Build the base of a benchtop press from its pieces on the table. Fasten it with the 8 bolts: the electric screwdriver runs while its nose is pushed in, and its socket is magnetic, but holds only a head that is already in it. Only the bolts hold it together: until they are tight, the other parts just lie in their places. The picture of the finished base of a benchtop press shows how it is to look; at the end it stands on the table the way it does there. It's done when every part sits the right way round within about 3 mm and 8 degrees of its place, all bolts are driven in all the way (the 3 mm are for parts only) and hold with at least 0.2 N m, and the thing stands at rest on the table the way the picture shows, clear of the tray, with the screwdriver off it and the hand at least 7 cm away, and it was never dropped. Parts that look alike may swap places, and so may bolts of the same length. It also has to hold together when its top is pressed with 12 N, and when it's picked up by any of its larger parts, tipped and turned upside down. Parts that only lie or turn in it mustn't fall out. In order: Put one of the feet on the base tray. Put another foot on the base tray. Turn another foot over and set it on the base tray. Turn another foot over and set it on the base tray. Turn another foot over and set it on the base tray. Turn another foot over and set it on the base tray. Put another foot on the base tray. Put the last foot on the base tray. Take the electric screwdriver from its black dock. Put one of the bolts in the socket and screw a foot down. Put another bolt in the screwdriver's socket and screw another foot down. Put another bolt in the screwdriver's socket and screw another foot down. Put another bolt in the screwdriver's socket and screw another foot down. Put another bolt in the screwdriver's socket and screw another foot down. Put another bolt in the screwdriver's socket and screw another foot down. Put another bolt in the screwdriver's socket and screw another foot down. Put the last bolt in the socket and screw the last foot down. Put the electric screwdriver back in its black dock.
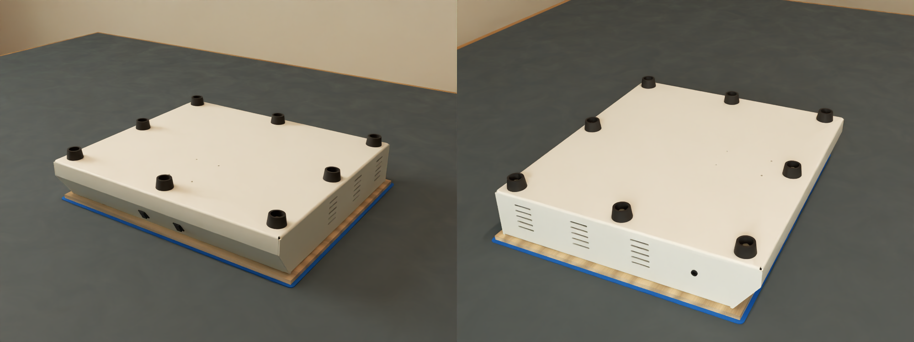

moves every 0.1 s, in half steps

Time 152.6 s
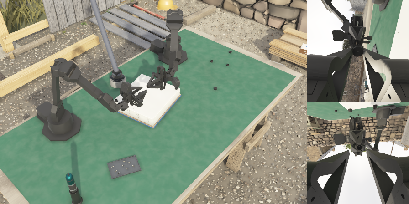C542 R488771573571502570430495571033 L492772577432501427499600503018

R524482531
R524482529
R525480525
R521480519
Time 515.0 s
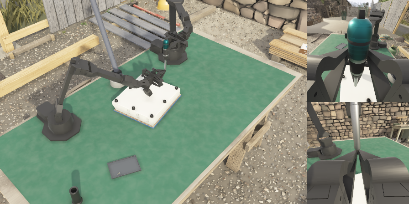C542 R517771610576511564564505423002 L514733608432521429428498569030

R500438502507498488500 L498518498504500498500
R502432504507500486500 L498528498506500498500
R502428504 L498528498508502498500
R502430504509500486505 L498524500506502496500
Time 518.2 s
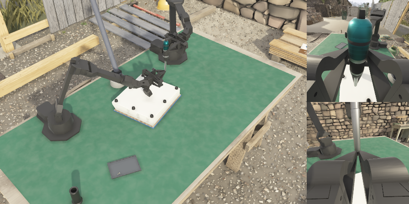C542 R517772610576512564563504423001 L514735607433521429427497569030

R500450502505498490500
R498456502 L496490502
R500452494505502490500 L496492502
R499448488
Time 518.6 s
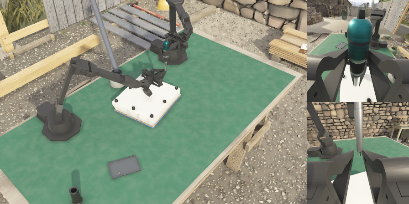C542 R517771611576511564564504423016 L515735607433521429427498568030

R495450484
R487454477503502490500 L494490502498502502500
R478456465501500490500 L494482500
R469458450497500488500 L494472500494500504500
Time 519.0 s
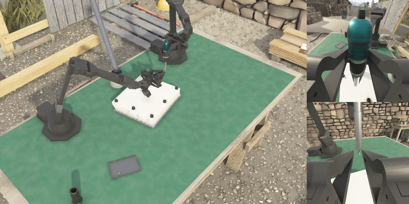C542 R514772608576511564564504423016 L515736607432522430427497569030

R460458432491498487500 L498464506492500502500
R453456415485498487500 L497460516490500501500
R448454395479496487500 L494466530486502499500
R445458377473496488500 L489478547484504499500
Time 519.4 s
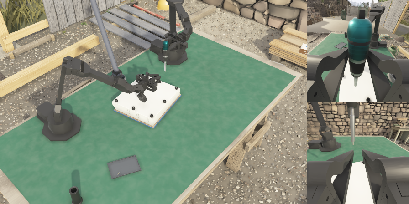C542 R507771596575516564566495425016 L514735609432521430428499569030

R442466364469496490500 L484508561486508499500
R440474360466498492503 L482538569490510499500
R440482360464498494500 L478564569496510502500
R440488362462498496500 L474580561500512502500
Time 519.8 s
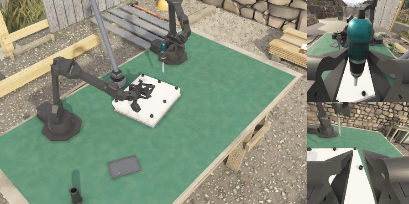C542 R499771574574527561566480428019 L511746618428521434432501574030

R444492361460500500500 L475576547502510504500
R446496361460500502500 L476564533500508504500
R450496359458502504500 L479550519500506506500
R452496357458500506500 L481540509500504504500
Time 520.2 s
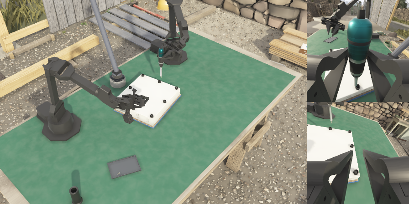C542 R490774552573542554567468433019 L508758623425522437435499576030

R452504357459500510500 L484524503
R454512355459500514500 L488512499
R454514355461498518500
R454514357461498520500 L494494498
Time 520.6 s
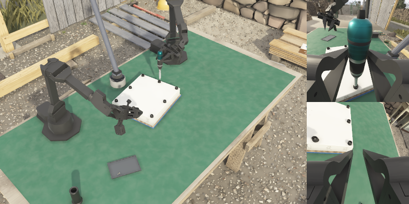C542 R482779530567560544572463441019 L507762624425523438436498577030

R456518357461496524500
R456524357462496528500
R454528357462494534500
R452530357462494536500
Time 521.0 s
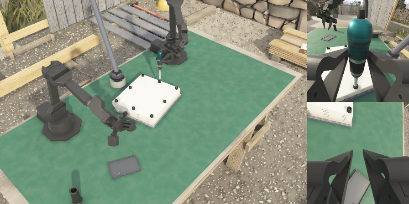C542 R474785509554578532580466450019 L507762624425523438436498577030

R450534357462494540500
R450540357464496542500
R452546359464496542500
R454552363463496544500
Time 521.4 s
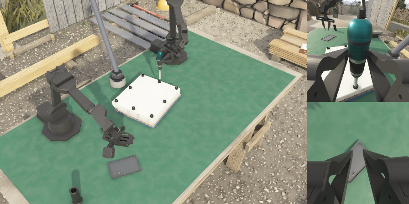C542 R466794488532593518588478459019 L507762624425523438436498577030

R461558378462494542500
R468562396464492538500
R476562427470490532500
R483558451477490525500
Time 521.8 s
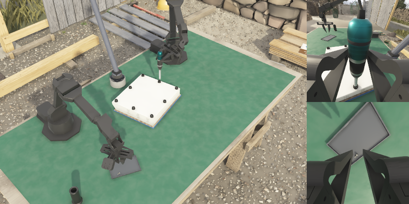C542 R459807473509600503593493465019 L507762624425523438436498577030

R492544471485492515500
R501524486
R504508492
R506498496
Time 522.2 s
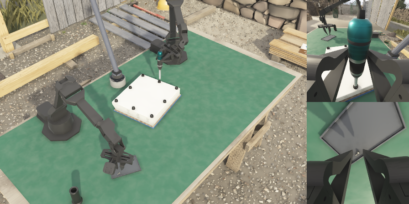C542 R458812471504600499594496467019 L507762624425523438436498577030

hold
hold
hold
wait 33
R506490498496500498495
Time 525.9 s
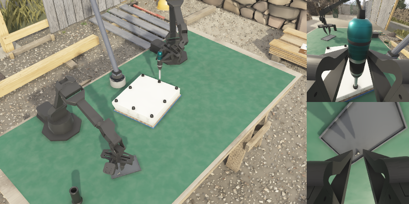C542 R457813471504600499594496467019 L507763624425523438436498577030

R506490492 L496490498
R505494488 L494494498
R501504490498500498497 L492500498
R499512490 L492504498
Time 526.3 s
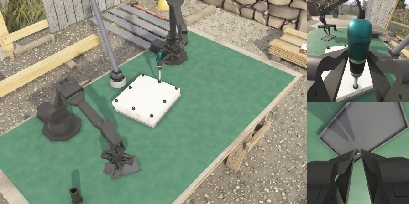C542 R458814470503600499595496468012 L506764624425523438436498577030

R499516490 L492502498
R496518492498500498500 L494500496
R496512494 L496496496
R498504496498500498497 L496494498
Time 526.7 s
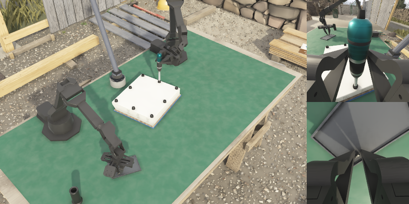C542 R457817470504600498595496468008 L506766624425523438436498577030

L496494498
R500494494498500498497 L496492498494500502500
L496492498496500504500
L496490498500500504500
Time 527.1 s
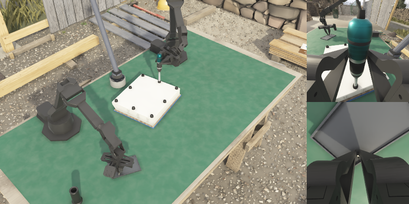C542 R457818470504600498595496468006 L506767624425522438436499577030

L496490498498500504500
L496490500496500502500
L496492500
hold
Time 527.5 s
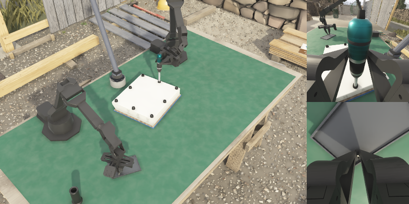C542 R457818470504600498595496468006 L506767624425522438436498577030

L496490500
L496490500
hold
L496490498498500504500
hold
L494488498496500502500
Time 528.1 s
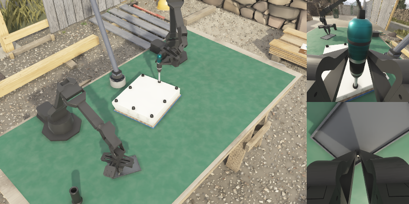C542 R457818470504600498595496468006 L506767624425522437435498576030

hold
hold
L494488500496502502500
hold
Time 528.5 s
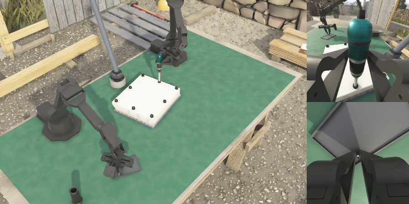C542 R457818470504600498595496468006 L506768624425522437435498576030

hold
hold
hold
hold
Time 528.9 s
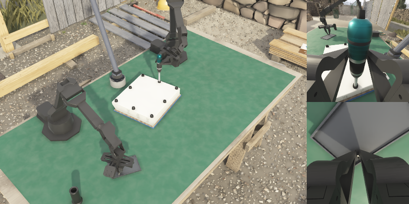C542 R457818470504600498595496468006 L506768624425522437435498576030

hold
hold
hold
hold
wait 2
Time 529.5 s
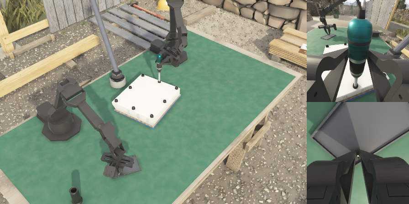C542 R457818470504600498595496468006 L506768624425522437435498576030

hold
R502486494 L496490500
R510468493494500496500 L496496500498502502500
R516458499494500494500 L496502500500500500500
R518456509 L496514502502500500500
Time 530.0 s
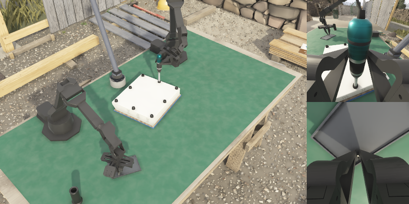C542 R457817470503600499595496468006 L506768624425522438436499577030

R523456521494500494500 L498520502504500498500
R530458536
R532466544
R533472546496498494500 L496514504
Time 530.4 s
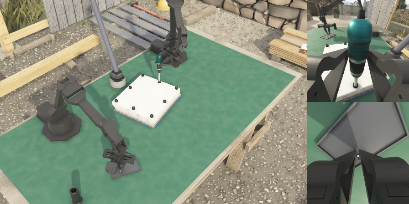C542 R460816475504600498594496467006 L506769624425522437435498576030

R530482538496498496500
R520496527498498496500
R513504517500500498500
R508504508
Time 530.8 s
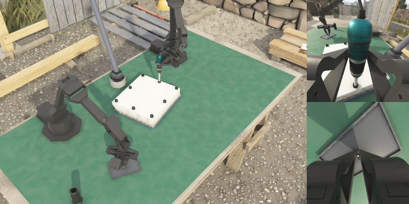C542 R462817480504600499595496468006 L506769624425522437435498576030

R506502504
hold
L496514504
hold
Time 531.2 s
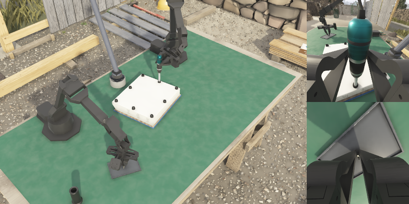C542 R462817480504600499595496468006 L506769624425522437435498576030

hold
hold
hold
hold
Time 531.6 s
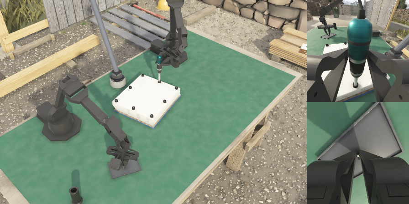C542 R462817480504600499595496468006 L506769624426522437435498576030

hold
hold
hold
L496514506
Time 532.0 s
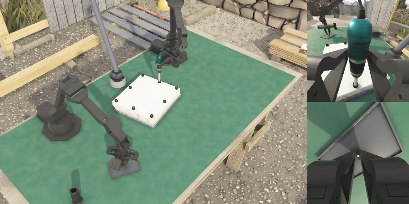C542 R462817480504600499595496468006 L506769624426522437435498576030

hold
hold
L496514504
hold
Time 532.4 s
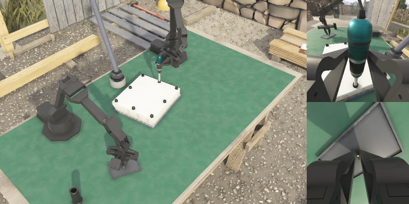C542 R462817480504600499595496468006 L506769624426522437435498576030

hold
hold
hold
hold
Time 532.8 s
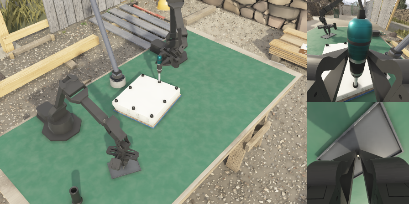C542 R462817480504600499595496468006 L506770624426522437435498576030

L494514504
hold
hold
hold
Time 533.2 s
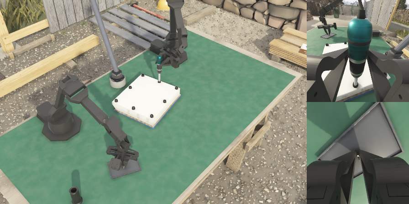C542 R462817480504600499595496468006 L506770624426522437435498576030

hold
L494512506
hold
hold
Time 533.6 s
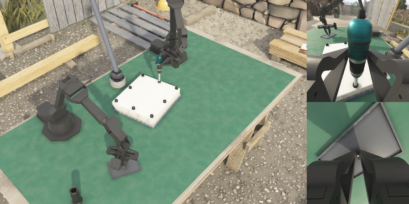C542 R462818480504600499595496468006 L506770624426522437435498576030

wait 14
R506492500498500498510
R508478494496500496500
R511466489494500492500
R517464485
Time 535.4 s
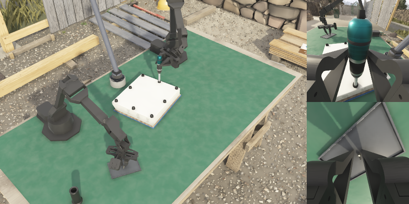C542 R462817480503600499595497468015 L506770624426522437435498576030

R517460485
R515448485492496492500
R513434485492488492500
R513410481490470491500
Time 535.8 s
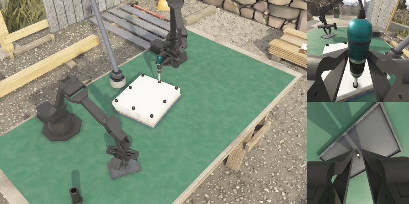C542 R462816480503600499595496470016 L506770624426522437435498576030

R513390479490450491540
R511378475488432493540
R510380473488424493540
R510404473490426495538
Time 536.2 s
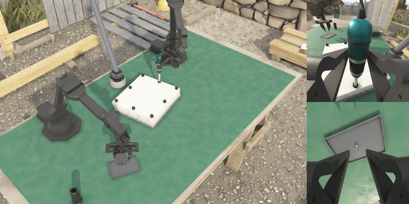C542 R463804478504600499600496504037 L506770624426522437435498576030

R507434476494438498500
R503460482496458498500
R499480488496476498500
R499488490498488498500
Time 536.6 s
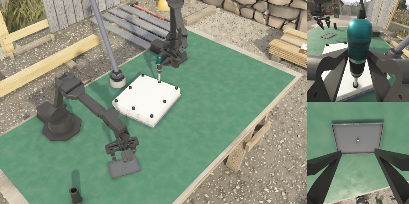C542 R463799477503600499594497533066 L506770624426522437435498576030

hold
R500488492
hold
hold
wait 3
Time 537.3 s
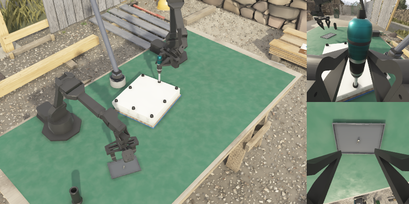C542 R463799477503600499594497535066 L506770624426522437435498576030

hold
hold
hold
hold
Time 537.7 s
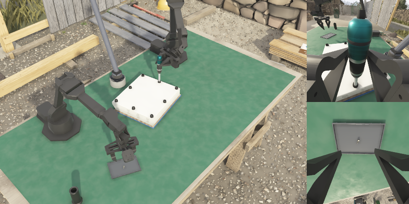C542 R463799477503600499594497535066 L506770624426522437435498576030

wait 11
R502490494498504496495
R504500498498512498500
R506512504498526498500
R504532506500548498495
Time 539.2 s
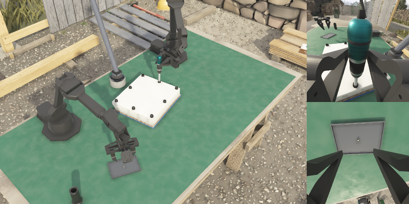C542 R463801477503600499596497526057 L506770624426522437435498576030

R504544506500562496500
R502550504500562496495
R498548498500552496500
R498538498500534498495
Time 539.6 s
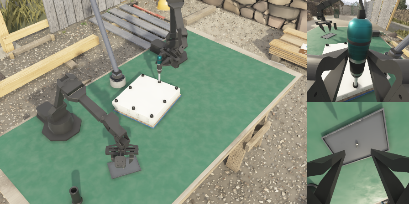C542 R463809477504600498600496494047 L506770624426522437435498576030

R498524496
R498510496498508498495
hold
R500496494498502498495
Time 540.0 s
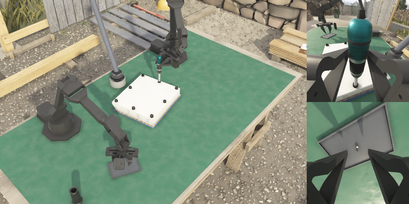C542 R462813477504600498599496489037 L506770624426522437435498576030

hold
R500492494498502498495
hold
R500490494498502498495
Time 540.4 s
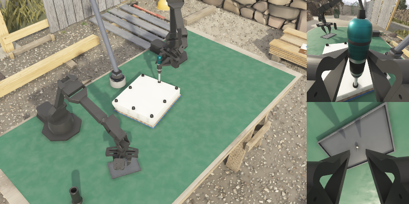C542 R462813477503600499599496489027 L506770624426522437435498576030

hold
R500490494498502498495
hold
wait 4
R500490494498500498503
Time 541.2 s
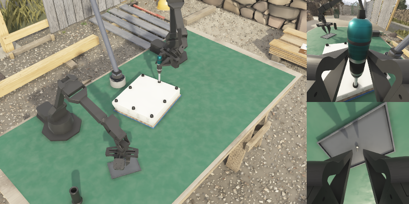C542 R462813477503600499599496489021 L506770624426522437435498576030

hold
R500490494498500498496
hold
hold
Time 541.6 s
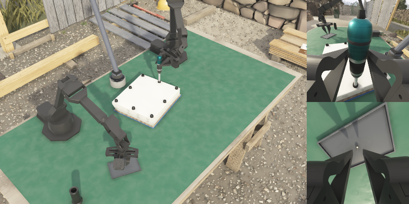C542 R462813477503600499599496489020 L506770624426522437435498576030

hold
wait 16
R500492494498500498495
R500494494
R500500494498500498495
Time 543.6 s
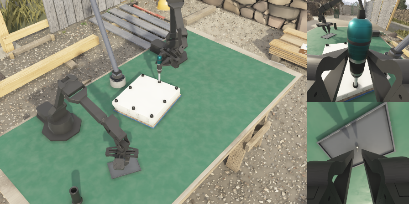C542 R462813477504600498599496489011 L506770624426522437435498576030

R498508494
R498512494
R498514494
R498512492
